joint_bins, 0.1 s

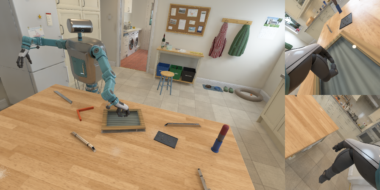R joints 93 71 -71 121 -102 68 -154, 499 -271 982, 0 -1 -100, 91 42 0, 96, tips 15 -12 123, 21 106 124, 4 106 125. L joints 52 54 -8 39 4 -94 94, 381 755 800, -4 4 -100, 66 -75 -6, 0, tips 17 -35 107, 19 -54 108, 6 -45 62. Torso joints 230. Base. Camera 1119 1269 1501, -78 -40 -48, -50 86 10

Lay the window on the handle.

128 128 128 128 128 128 128 255 128 128 128 128 128 128 128 128 128 128 128 128 128 128 128 128 1 128 128 128 128 128 128 128 128 128 128 128 128 128
